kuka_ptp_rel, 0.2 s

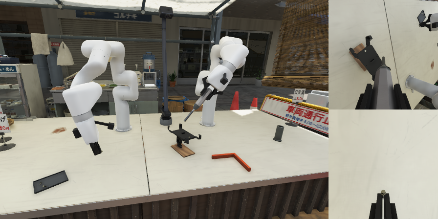R joints -19 11 3 125 17 48 -127, 513 -420 104, 1 24 -97, 99 14 4, 2. L joints 46 -21 -29 127 29 62 -6, 440 120 330, 0 -60 -80, -20 -78 59, 30. Camera 1206 -245 491, -94 18 -29, 18 98 2

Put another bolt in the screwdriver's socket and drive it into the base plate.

R: PTP_REL {A1 0.84, A2 -2.90, A3 2.00, A4 2.67, A5 5.26, A6 1.68, A7 0.42}
R: GRIP(0.0)
L: GRIP(0.0)
